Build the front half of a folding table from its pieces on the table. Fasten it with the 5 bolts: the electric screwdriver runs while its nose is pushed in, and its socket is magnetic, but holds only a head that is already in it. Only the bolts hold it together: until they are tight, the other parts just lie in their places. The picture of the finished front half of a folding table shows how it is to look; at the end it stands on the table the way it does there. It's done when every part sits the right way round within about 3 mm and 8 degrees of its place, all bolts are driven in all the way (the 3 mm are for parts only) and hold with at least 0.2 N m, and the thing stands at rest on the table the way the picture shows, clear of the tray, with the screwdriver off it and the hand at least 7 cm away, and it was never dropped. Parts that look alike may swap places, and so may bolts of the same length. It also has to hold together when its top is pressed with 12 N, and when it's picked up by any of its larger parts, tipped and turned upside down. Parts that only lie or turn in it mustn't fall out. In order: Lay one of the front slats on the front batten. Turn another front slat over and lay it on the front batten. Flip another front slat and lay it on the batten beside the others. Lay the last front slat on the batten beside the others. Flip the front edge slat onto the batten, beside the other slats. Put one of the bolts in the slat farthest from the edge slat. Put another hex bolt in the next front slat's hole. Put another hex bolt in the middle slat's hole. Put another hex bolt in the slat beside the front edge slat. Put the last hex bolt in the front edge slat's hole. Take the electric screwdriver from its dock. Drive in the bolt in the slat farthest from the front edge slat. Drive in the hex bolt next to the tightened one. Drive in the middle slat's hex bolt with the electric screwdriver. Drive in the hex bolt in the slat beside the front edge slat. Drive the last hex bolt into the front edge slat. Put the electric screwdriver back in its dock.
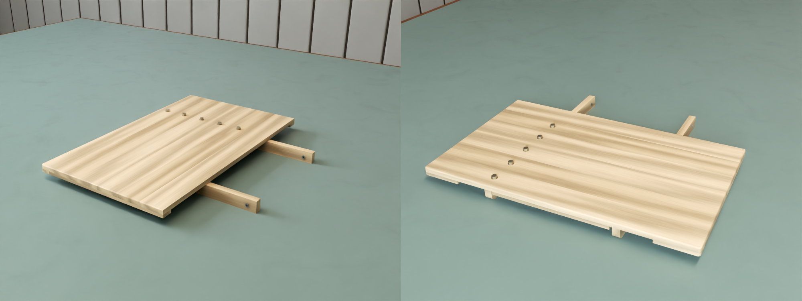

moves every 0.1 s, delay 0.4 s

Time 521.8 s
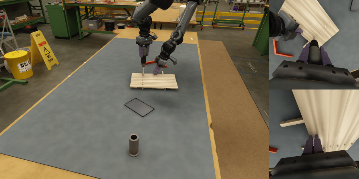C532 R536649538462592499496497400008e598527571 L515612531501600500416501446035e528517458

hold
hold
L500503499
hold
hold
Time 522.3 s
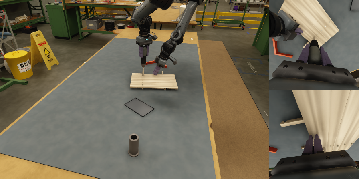C532 R536649538462592499496497400008e598527571 L515612531501600500416501446035e528517458

hold
L500503500
hold
hold
hold
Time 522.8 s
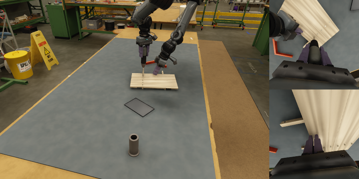C532 R536649538462592499496497400008e598527571 L515612531501600500415501447035e528517458

hold
hold
L500503499
hold
hold
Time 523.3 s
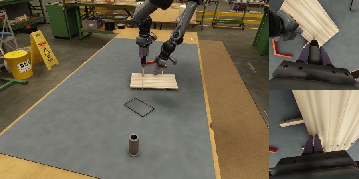C532 R536649538462592499496497400008e598527571 L515612531501600499415501447035e528516459

hold
hold
hold
hold
L500503499
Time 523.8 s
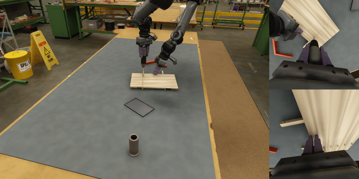C532 R536649538462592499496497400008e598527571 L515612531501600500416501446035e528517459

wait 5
Le556526486
hold
hold
L498502495
L499498499
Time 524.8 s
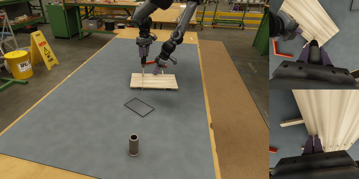C532 R536649538462592499496497400008e598527571 L515612532501600498415500447034e535519459

L500495497
L499491493
L499489487
L499494483
L499500484
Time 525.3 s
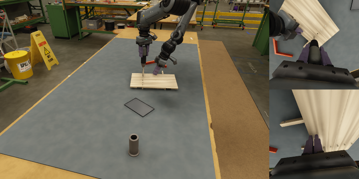C532 R536649538462592499496497400008e598527571 L515611531501600501416501446035e543523454

L499504489
L499506496
L500505499
L500504499
hold
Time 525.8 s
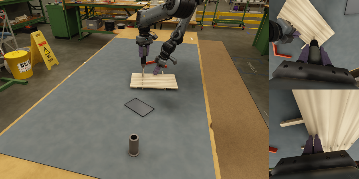C532 R536649538462592499496497400008e598527571 L515610523501600500416501446035e545525447

L500503498
hold
hold
hold
hold
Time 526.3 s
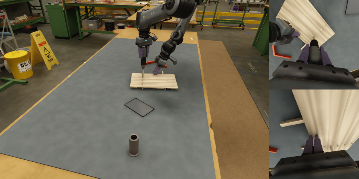C532 R536649538462592499496497400008e597527571 L514611523501600500416501446035e545524448

L500503498
L500504498
hold
L501504499
hold
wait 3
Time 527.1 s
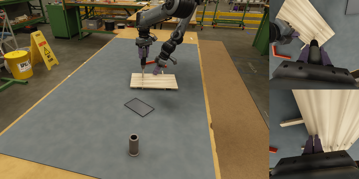C532 R536649538462592499496497400008e597527571 L514611523501600500416501446035e544524448

L500504498
hold
hold
hold
hold
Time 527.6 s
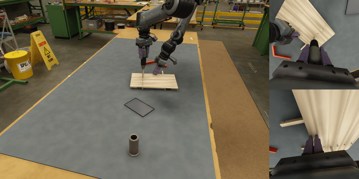C532 R536649538462592499496497400008e597527571 L514611523501600500416501446035e544524448

hold
L500504499
hold
hold
L501502498
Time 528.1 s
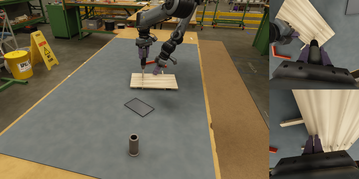C532 R536649538462592499496497400008e597527571 L514611523501600500416501446035e544524448

L501503498
hold
L500503499
hold
hold
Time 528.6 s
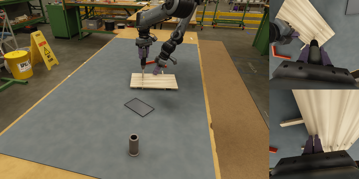C532 R536649538462592499496497400008e598527571 L515612523501600500416501446035e544524448

hold
hold
hold
L500504498
hold
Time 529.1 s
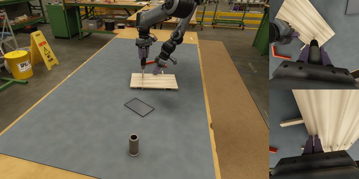C532 R536649538462592499496497400008e598527571 L514612523501600500416501446035e544524448

hold
L501502499
L501503499
hold
hold
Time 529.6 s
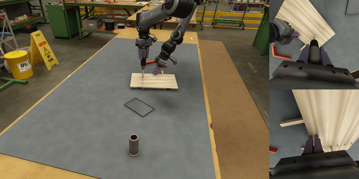C532 R536649538462592499496497400008e597527571 L514612523501600500416501446035e544524448

hold
hold
hold
hold
hold
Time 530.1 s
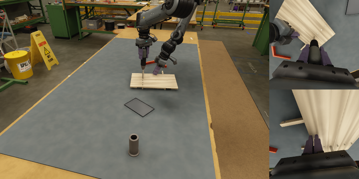C532 R536649538462592499496497400008e597527571 L514612523501600500416501446035e544524448

L500503498
hold
hold
L500504499
hold
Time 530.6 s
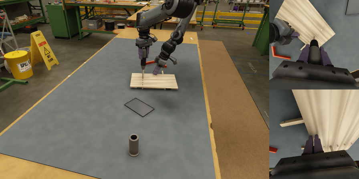C532 R536649538462592499496497400008e597527571 L514612523501600500416501447035e544524448

L500502499
hold
hold
hold
hold
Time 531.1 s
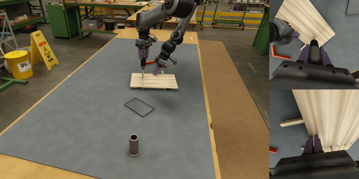C532 R536649538462592499496497400008e597527571 L514612523501600500416501446035e544524448

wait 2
Le531508501
hold
L501502498
L498499499
L500495499
L498490495
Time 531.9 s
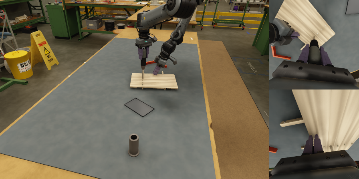C532 R536649538462592499496497400008e598527571 L515612523501600500416500446034e552526448

L498489490
L499494484
L500501482
L499505488
L500506495
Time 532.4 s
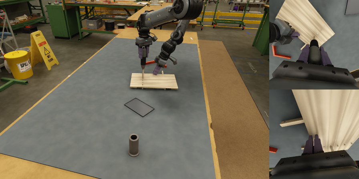C532 R536649538462592499496497400008e598527571 L514609522501600500416501446035e554527446

L500505498
L501506498
hold
hold
hold
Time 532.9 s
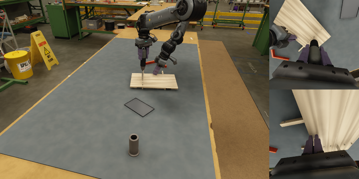C532 R536649538462592499496497400008e598527571 L514610516501600501415501447035e555527442

hold
hold
hold
L500503499
hold
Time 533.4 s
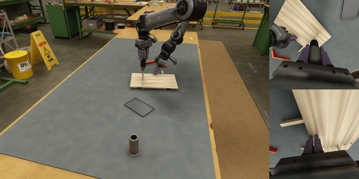C532 R536649538462592499496497400008e598527571 L514611516502600500416502447035e555527443

hold
hold
L500503499
hold
hold
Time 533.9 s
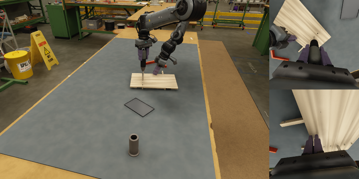C532 R536649538462592499496497400008e598527571 L514611516502600500416502447035e555527443

hold
L500503499
hold
hold
hold
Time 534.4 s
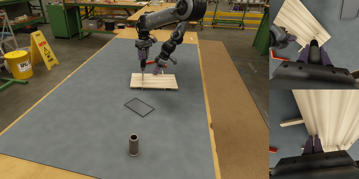C532 R536649538462592499496497400008e598527571 L514611516502600500415501447035e555527443

hold
L500503499
hold
hold
L500503500
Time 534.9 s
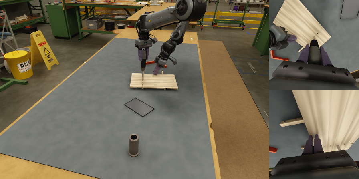C532 R536649538462592499496497400008e598527571 L514611516502600500416502447035e555527443

hold
L500503499
L500503499
hold
hold
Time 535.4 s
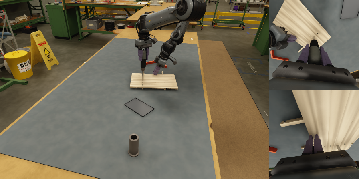C532 R536649538462592499496497400008e598527571 L514612516502600500416501446035e555527443

L500503499
hold
hold
L500503499
hold
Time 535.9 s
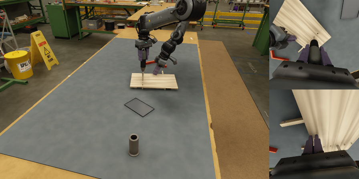C532 R536649538462592499496497400008e598527571 L514612516502600500416501447035e554527443

L500504499
hold
L500502499
hold
L500503499
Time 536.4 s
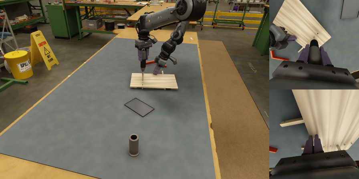C532 R536649538462592499496497400008e598527571 L514612516502600500416502446035e554527443

hold
hold
hold
hold
hold
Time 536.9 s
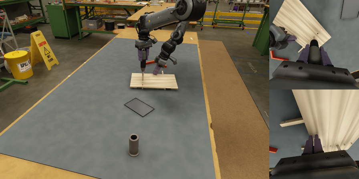C532 R536649538462592499496497400008e598527571 L514612515502600500416502447035e554527443

hold
hold
hold
hold
hold
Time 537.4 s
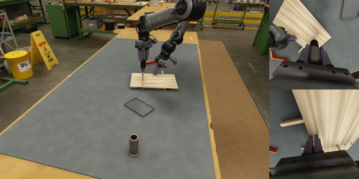C532 R536649538462592499496497400008e598527571 L514612515502600500416502447035e554527443

hold
hold
hold
hold
hold
